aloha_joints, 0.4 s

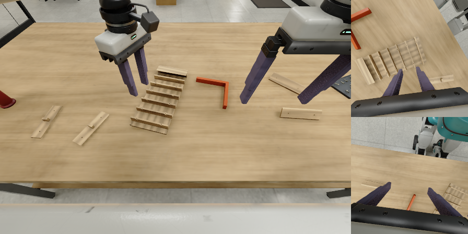R joints 112 55 -86 117 -68 103 -115, 369 -229 171, 1 1 -100, 0 100 1, 128. L joints 108 28 -99 91 106 -90 -56, 475 112 107, -1 0 -100, -88 47 1, 46. Torso joints 214. Base. Camera 142 0 413, 58 0 -82, 0 -100 0
[1.884, 0.486, -1.723, 1.592, 1.855, -1.568, -0.974, 0.36, 1.953, 0.967, -1.496, 2.048, -1.196, 1.801, -2.005, 1.00, 0.214, 0.000, 0.000, 0.000]

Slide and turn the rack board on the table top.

[1.813, 0.261, -1.736, 1.303, 1.824, -1.540, -0.851, 0.21, 1.954, 1.114, -1.483, 2.111, -1.193, 1.845, -2.083, 1.00, 0.215, 0.000, 0.000, 0.000]
